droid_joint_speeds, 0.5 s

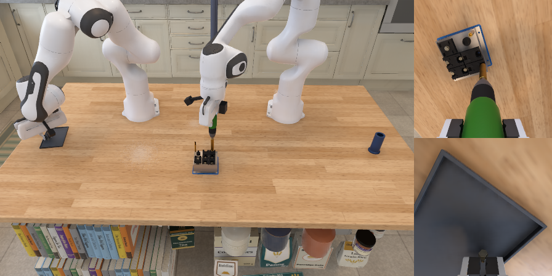R joints -8 33 -42 142 63 25 30, 280 -737 23, 1 0 -100, 71 -70 0, 5. L joints 10 2 37 138 -2 40 -59, 395 0 200, 0 0 -100, -95 30 0, 35. Camera 1416 6 894, -79 -2 -61, -2 100 0

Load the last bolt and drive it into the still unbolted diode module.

[0.01, -0.01, -0.01, 0.00, -0.01, 0.00, 0.01, 0.91, 0.00, 0.00, 0.00, 0.00, 0.00, 0.00, 0.00, 1.00]
